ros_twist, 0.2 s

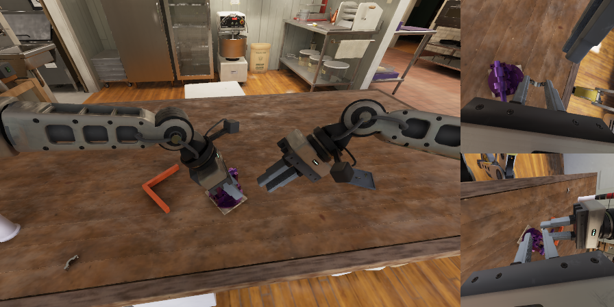R 379 -126 163, 0 71 -71, 1 71 71, 22. L 406 -58 124, 0 -52 -85, -99 -15 8, 31. Base. Camera 124 -11 475, 75 -10 -65, -13 -99 0

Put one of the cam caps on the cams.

right_twist: {linear: {x: -0.001, y: -0.018, z: 0.007}, angular: {x: 0.00, y: 0.00, z: 0.00}}
right_gripper: {position: 0.022}
left_twist: {linear: {x: 0.092, y: 0.074, z: 0.008}, angular: {x: 0.92, y: 0.29, z: 0.64}}
left_gripper: {position: 0.001}
cmd_vel: {linear: {x: 0.000, y: 0.000}, angular: {z: 0.00}}
